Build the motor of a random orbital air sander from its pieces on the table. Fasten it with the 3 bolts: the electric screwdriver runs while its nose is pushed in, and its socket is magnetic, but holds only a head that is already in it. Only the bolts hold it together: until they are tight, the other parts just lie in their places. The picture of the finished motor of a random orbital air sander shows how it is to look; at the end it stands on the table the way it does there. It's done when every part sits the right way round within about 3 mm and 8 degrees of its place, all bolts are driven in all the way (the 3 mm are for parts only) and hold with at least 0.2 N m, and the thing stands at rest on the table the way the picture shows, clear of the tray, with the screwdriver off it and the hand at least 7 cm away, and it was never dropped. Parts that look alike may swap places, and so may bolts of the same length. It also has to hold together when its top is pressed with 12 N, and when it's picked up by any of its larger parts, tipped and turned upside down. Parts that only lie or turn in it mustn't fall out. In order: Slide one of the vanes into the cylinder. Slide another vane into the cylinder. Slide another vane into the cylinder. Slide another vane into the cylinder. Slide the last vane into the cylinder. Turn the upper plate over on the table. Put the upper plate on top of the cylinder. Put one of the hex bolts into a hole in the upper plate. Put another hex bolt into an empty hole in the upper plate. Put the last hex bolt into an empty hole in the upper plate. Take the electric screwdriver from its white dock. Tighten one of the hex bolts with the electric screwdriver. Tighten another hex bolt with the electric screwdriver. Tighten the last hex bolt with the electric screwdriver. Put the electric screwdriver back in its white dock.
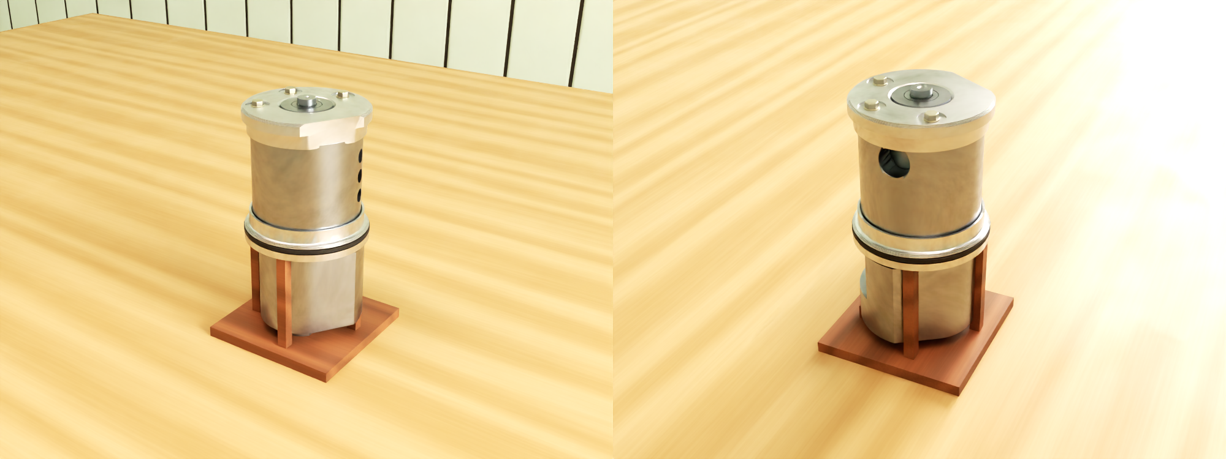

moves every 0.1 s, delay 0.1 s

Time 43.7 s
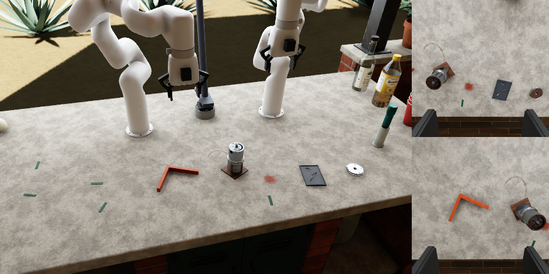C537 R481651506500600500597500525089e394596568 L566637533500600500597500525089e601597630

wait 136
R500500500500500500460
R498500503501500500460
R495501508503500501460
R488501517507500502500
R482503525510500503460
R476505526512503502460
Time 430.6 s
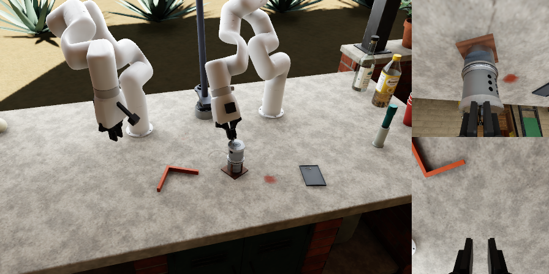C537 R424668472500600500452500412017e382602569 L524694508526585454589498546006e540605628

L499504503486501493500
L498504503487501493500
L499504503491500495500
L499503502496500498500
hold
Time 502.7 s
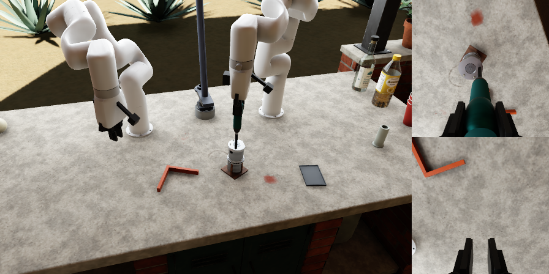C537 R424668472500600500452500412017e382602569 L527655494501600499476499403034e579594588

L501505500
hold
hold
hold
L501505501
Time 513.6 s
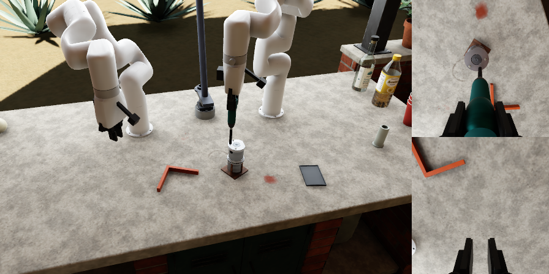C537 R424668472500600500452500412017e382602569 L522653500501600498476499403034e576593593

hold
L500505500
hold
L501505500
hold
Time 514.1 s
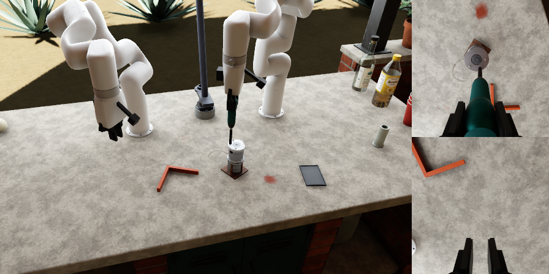C537 R424668472500600500452500412017e382602569 L522654500502600499476499403034e576593593

hold
L500505500
hold
L500505501
hold
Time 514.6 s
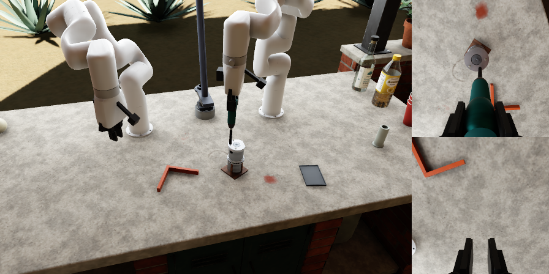C537 R424668472500600500452500412017e382602569 L522654500502600499476499403034e576593593

hold
L501505500
hold
L501506500
hold
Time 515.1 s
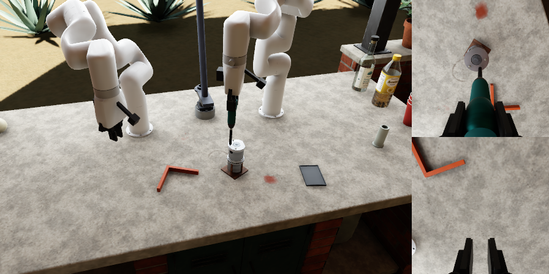C537 R424668472500600500452500412017e382602569 L522654500502600498476499403034e576593593

hold
hold
hold
hold
hold
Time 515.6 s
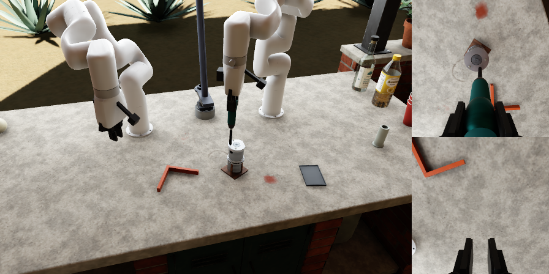C537 R424668472500600500452500412017e382602569 L522654500501600498476499403034e576593593

hold
hold
L500505500
hold
hold
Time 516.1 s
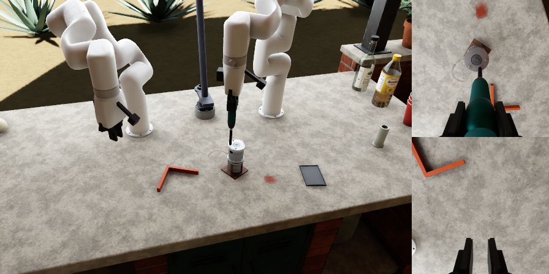C537 R424668472500600500452500412017e382602569 L522654500501600498476499403034e576593593

L500505501
hold
hold
L501505500
hold
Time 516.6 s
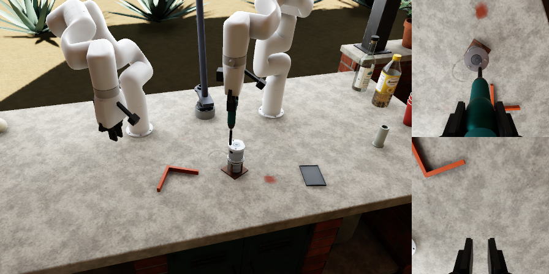C537 R424668472500600500452500412017e382602569 L522654500502600498476499403034e576593593

hold
L500506500
hold
hold
hold
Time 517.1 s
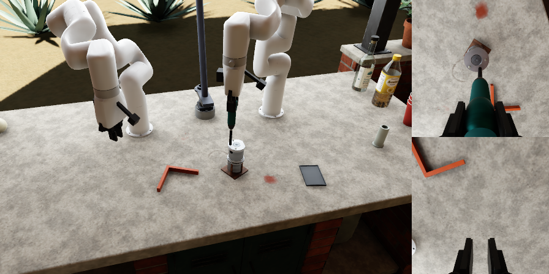C537 R424668472500600500452500412017e382602569 L522655500502600499476499403034e576593593

hold
hold
hold
hold
hold
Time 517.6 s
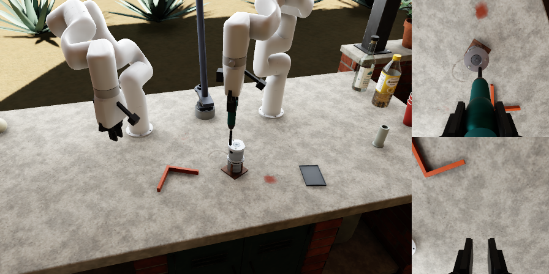C537 R424668472500600500452500412017e382602569 L522655500502600498476499403034e576593593

hold
hold
L501506501
hold
hold
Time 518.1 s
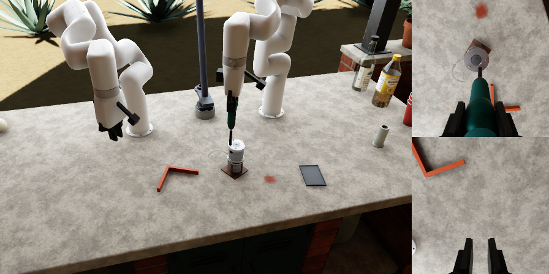C537 R424668472500600500452500412017e382602569 L522655500502600498476499403034e576593593

L500505500
hold
hold
hold
hold
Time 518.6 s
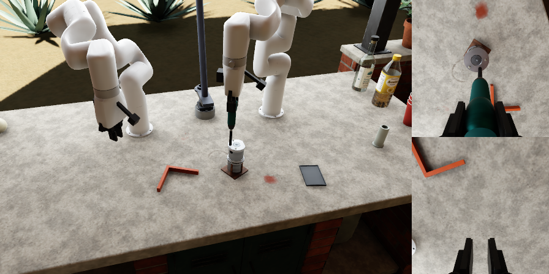C537 R424668472500600500452500412017e382602569 L522655500502600498476499403034e576593593

Le494500504
hold
hold
hold
L500506501
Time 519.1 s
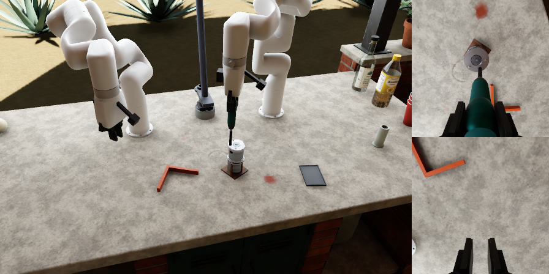C537 R424668472500600500452500412017e382602569 L522655500502600498476499403034e574593594

hold
hold
hold
L500506500
hold
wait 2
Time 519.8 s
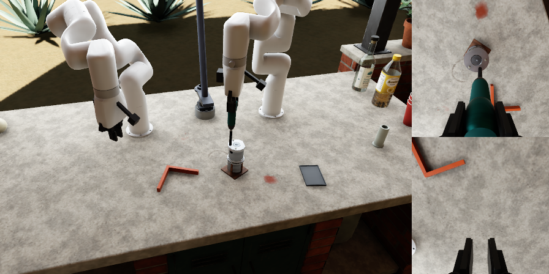C537 R424668472500600500452500412017e382602569 L522655500502600498476499403034e574593594

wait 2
L500503501
L500499500
L500494500
L500490500
L502486503
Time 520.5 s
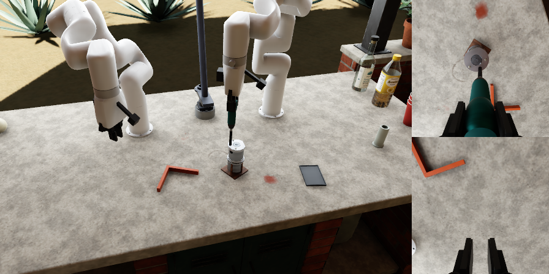C537 R424668472500600500452500412017e382602569 L522654500501600499476499403034e574593594

L503486506
L507494511501500500500
L509498515
L508500513
L504501508
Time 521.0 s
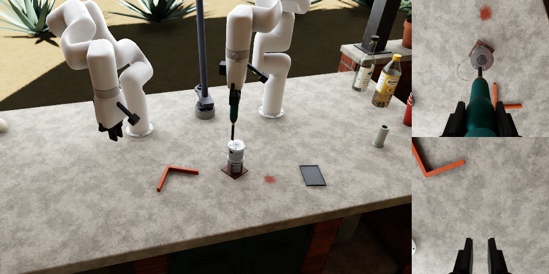C537 R424668472500600500452500412017e382602569 L525650504501600499476499403034e574592599

L502502503
hold
hold
hold
hold
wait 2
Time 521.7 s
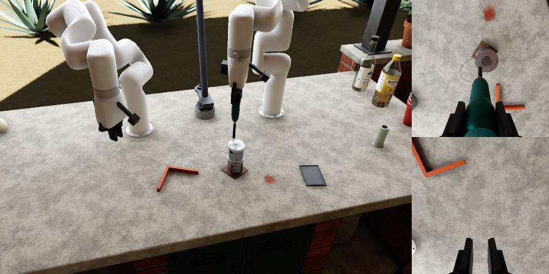C537 R424668472500600500452500412017e382602569 L526651506501600499476499403034e574591602

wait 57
L500502500
L500504500
L500505501
L500504500
L500505500
L500506500
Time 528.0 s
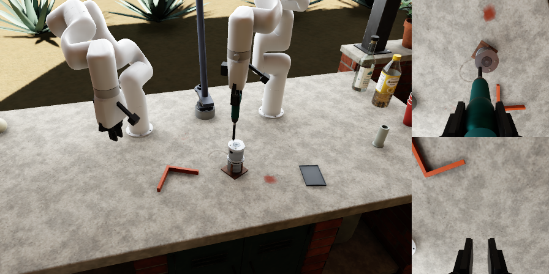C537 R424668472500600500452500412017e382602569 L526652506501600499476499403034e574591602

L500506501
hold
L501505500
hold
L501505500
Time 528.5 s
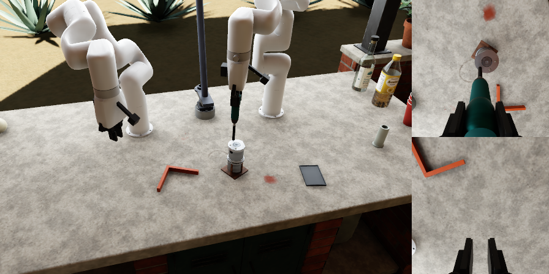C537 R424668472500600500452500412017e382602569 L526653506501600499476499403034e574591602

hold
L500505501
L500505500
L500506500
hold
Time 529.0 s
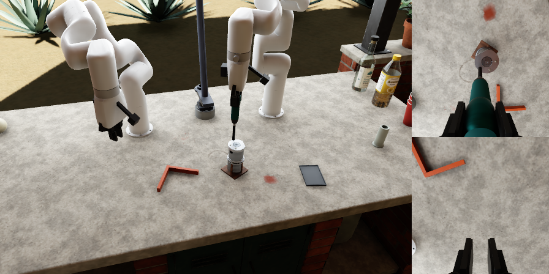C537 R424668472500600500452500412017e382602569 L526653506501600499476499403034e574591602

hold
L501505501
hold
L501506500
hold
